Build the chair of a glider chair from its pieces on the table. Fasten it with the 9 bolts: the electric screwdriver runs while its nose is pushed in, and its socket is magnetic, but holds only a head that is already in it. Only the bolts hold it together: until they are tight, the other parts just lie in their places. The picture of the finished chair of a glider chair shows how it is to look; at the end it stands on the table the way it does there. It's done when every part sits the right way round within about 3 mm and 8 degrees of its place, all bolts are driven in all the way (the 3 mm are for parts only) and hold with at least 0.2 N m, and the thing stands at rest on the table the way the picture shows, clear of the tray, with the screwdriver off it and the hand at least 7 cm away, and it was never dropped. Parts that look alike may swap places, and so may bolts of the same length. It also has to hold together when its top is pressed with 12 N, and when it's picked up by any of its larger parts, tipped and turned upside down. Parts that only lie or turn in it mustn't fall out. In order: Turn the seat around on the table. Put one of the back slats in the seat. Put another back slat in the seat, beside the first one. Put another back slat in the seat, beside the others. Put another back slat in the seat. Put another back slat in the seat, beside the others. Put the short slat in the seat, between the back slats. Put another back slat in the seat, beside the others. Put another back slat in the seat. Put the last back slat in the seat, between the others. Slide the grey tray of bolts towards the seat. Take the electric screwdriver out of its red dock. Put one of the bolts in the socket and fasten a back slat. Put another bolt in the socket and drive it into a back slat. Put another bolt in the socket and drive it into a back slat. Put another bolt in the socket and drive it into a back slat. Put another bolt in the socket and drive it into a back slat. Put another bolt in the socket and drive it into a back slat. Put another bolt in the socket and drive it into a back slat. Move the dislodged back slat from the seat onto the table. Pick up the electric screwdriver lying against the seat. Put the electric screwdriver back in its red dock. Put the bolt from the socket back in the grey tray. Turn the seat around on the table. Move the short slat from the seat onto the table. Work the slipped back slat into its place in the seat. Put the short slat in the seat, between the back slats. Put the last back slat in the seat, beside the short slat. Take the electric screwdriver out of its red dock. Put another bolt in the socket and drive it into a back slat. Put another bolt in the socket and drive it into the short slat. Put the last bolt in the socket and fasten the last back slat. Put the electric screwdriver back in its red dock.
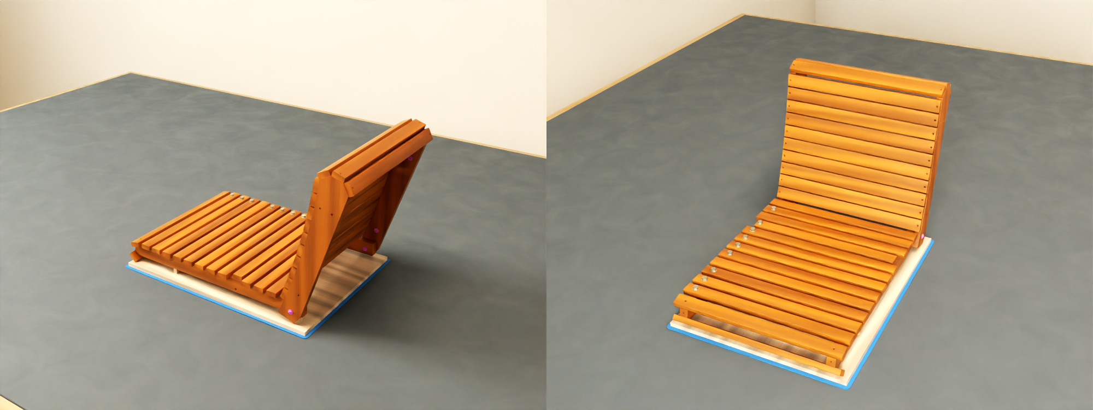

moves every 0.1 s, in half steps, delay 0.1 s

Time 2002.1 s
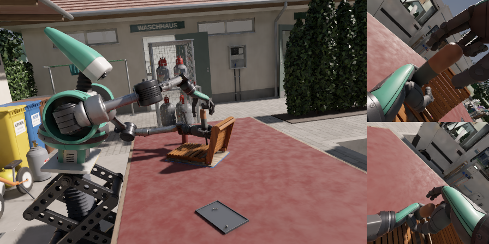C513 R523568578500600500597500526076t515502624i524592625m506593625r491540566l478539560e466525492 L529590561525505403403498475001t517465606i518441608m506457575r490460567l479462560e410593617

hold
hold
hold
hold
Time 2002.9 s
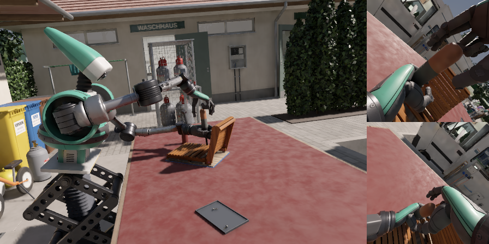C513 R523568578500600500597500526076t515502624i524592625m506593625r491540566l478539560e466525492 L529590561525505403403498475001t517465606i518441608m506457575r490460566l479461560e410593617

hold
hold
hold
hold
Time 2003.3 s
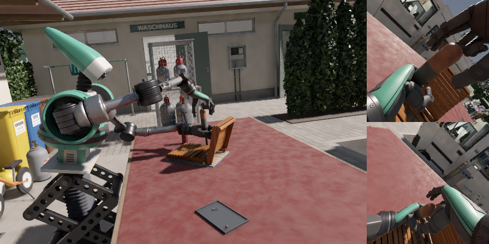C513 R523568578500600500597500526076t515502624i524592625m506593625r491540566l478539560e466525492 L529590561525505403403498475001t517465606i518441608m506457575r490460566l479461560e410593617

hold
hold
hold
hold
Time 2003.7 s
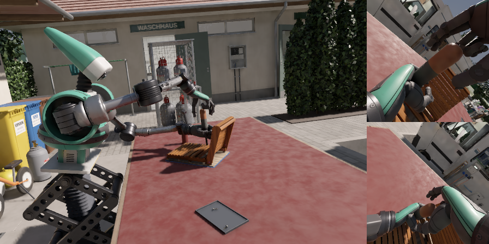C513 R523568578500600500597500526076t515502624i524592625m506593625r491540566l478539560e466525492 L529590561525505403403498475001t517465606i518441608m506457575r490460567l479462560e410593617

hold
hold
hold
hold
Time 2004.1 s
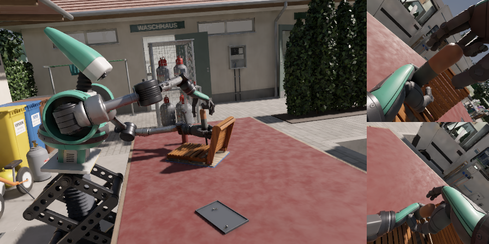C513 R523568578500600500597500526076t515502624i524592625m506593625r491540566l478539560e466525492 L529590561525505403403499475001t517465606i518441608m506457574r490460566l479461560e410593617

hold
hold
hold
hold
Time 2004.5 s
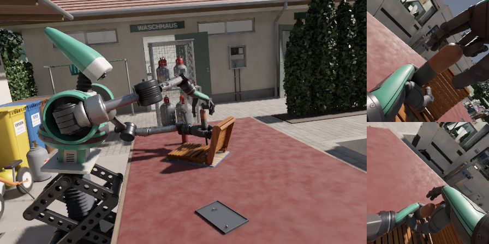C513 R523568578500600500597500526076t515502624i524592625m506593625r491540566l478539560e466525492 L529590561525505403403498475001t517465606i518441608m506457575r490460566l479462560e410593617

hold
hold
hold
hold
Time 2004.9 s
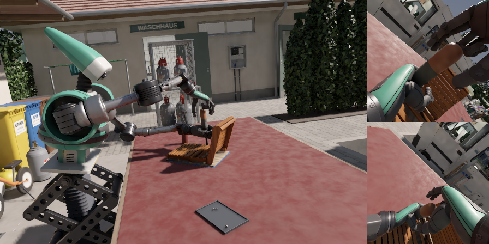C513 R523568578500600500597500526076t515502624i524592625m506593625r491540566l478539560e466525492 L529590561525505403403498475001t517465606i518441608m506457575r490460567l479461560e410593617

hold
hold
hold
hold
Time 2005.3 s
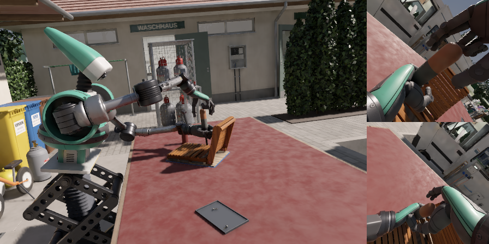C513 R523568578500600500597500526076t515502624i524592625m506593625r491540566l478539560e466525492 L529590561525505403403498475001t517465606i518441608m506457575r490460567l479461560e410593617

hold
hold
hold
hold
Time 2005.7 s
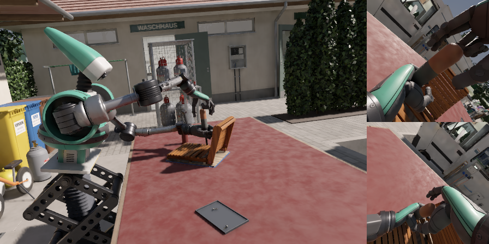C513 R523568578500600500597500526076t515502624i524592625m506593625r491540566l478539560e466525492 L529590561525505403403498475001t517465606i518441608m506457575r490460567l479462560e410593617

hold
hold
hold
hold
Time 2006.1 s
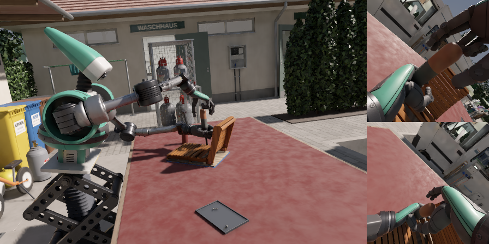C513 R523568578500600500597500526076t515502624i524592625m506593625r491540566l478539560e466525492 L529590561525505403403498475001t517465606i518441608m506457575r490460566l479461560e410593617

hold
hold
Rt500508500i500493500m500494500
R501498496t500512500i500488500m500489500
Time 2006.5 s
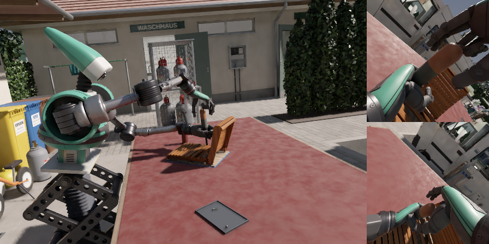C513 R523568578500600500597500526076t515502624i524592625m506593625r491540566l478539560e466525492 L529590561525505403403499475001t517465606i518441608m506457574r490460566l479461560e410593617

R502498494t500507500i500488500m500488500
R502498494t500505500i500494500m500495500
R501500496t499500500i500499500
Rt500509500i500497500m500497500r499500499l501500499
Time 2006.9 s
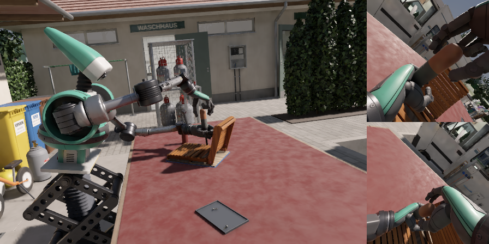C513 R523568578500600500597500526055t515511624i523580625m506581625r491540566l478539560e467525492 L529590561525505403403498475001t517465606i518441608m506457575r490460566l479461560e410593617

Rt501519498i499491499m500491498r499500497l501500497
Rt502529494i499485498m500486497
Rt502523495i499487498m500487497r500500497l501500497
Rt502522493i499487497m500487497r500500497l501500497
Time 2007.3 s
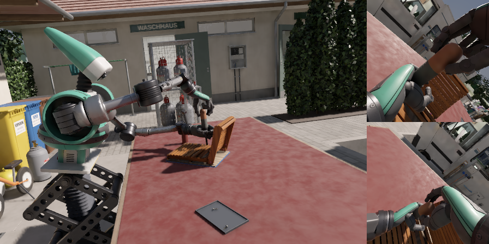C513 R523568577500600500597500526031t516527623i523572624m506573624r490540563l479539557e467525491 L529590561525505403403498475001t517465606i518441608m506457575r490460566l479461560e410593617

Rt501521493i499487497m500488497
Rt501520493i499488498m500487497r500500497l500500498
R501502498500500500500i499491499r500501497l500500498
Rt500519493i499491498m500485496
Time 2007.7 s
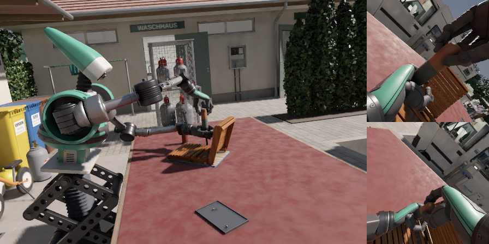C513 R523567578501600500596499526016t518535621i523562623m506570624r490540560l480539554e467525491 L529590561525505403403498475001t517465606i518441608m506457575r490460566l479461560e410594617

R503506492t498515494i499493498m500485496r500501497l500501498
Rt496511496i499493498m500485496r500501498
Ri499493498
Rt496507498i499492498m499487496r500501499l500501499
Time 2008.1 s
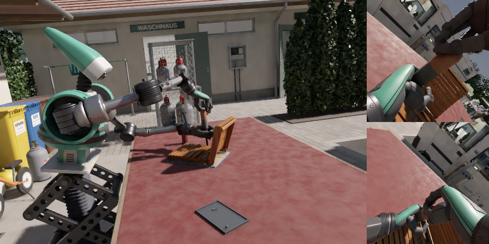C513 R523567578501600501596499527000t523550616i522556622m507563623r490542557l479540552e467525491 L528590560525505403403499475001t517465606i518441608m506457575r490460566l479461560e410594617

Rt496507498i499491497m499487496r500501499
Rt497507497i499489496m499487495
Rt497507497i499489496m499488495l500501500
Rt498507497i498487495m498487495
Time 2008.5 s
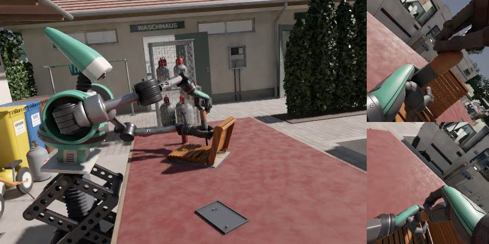C513 R523566578501600501596498527000t521553616i523558624m507560624r490543556l479541551e466524492 L528590559525505403403498475001t517464606i518440608m506456577r490461567l479462560e410594617

Ri498488496m498488495
hold
Rt501504499m500489496 Lr500499499
R500508488t501502499i498494498m500490496
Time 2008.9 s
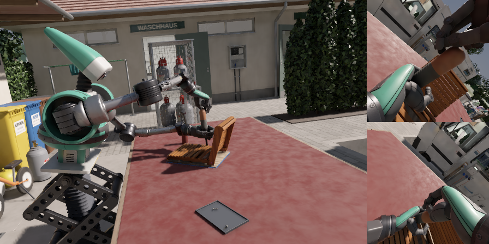C513 R523567579501600501596498527000t517559614i523549622m506555622r490543556l478542551e466525492 L528591559525504403403498475001t517464606i518441608m506457576r490461567l479462560e410594617

Rt501501500m500491497
Rt501501500i498495499
R497506493
Rm499492497 Lr500498498
